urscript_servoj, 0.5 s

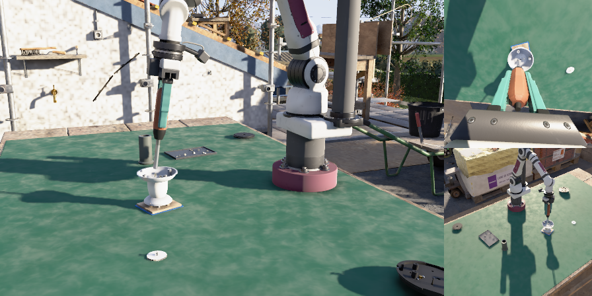R joints -6 15 109 -19 56 -5, 390 30 200, 14 -4 -99, 2 100 -3, 29. Camera 615 1044 391, -33 -91 -24, -94 34 -1
servoj([-0.1108, 0.2643, 1.9006, -0.3333, 0.9725, -0.0925])
rq_move(163)

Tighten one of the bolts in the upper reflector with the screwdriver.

servoj([-0.0929, 0.3304, 1.8116, -0.3335, 1.0692, -0.1689])
rq_move(255)
